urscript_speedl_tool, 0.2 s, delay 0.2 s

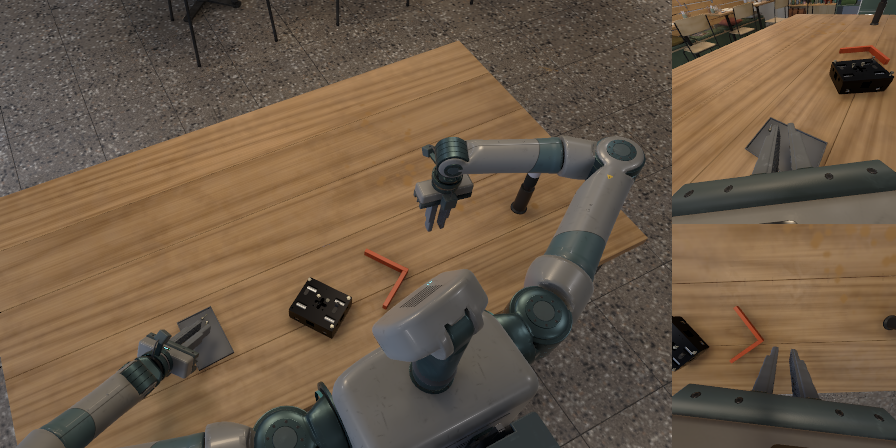R 260 1226 838, 0 100 0, 96 0 28, 21. L -324 1342 601, 33 60 73, 92 -2 -40, 15. Base. Camera 1403, 1 83 56, 100 -1 0

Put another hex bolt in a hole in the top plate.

speedl(in_tool([0.000, 0.000, 0.000, 0.00, 0.00, 0.00]), a=5) # right
rq_move(213) # right
speedl(in_tool([-0.036, -0.005, 0.018, 0.00, 0.00, 0.00]), a=5) # left
rq_move(225) # left
set_base([0.000, 0.000, 0.00])
